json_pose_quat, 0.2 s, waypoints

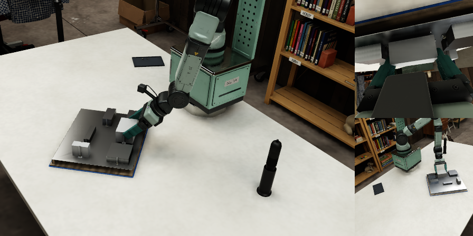R 399 53 834, 50 -50 -70, 71 70 0, 87. Camera 1040 1033 1687, -54 -62 -57, -78 62 7
{"arm": {"position": [0.399, 0.053, 0.834], "rotation": [0.356, 0.356, 0.851, -0.148], "gripper": 0.087}}

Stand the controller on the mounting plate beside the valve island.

{"arm": {"position": [0.398, 0.053, 0.831], "rotation": [0.352, 0.356, 0.853, -0.147], "gripper": 0.077}}
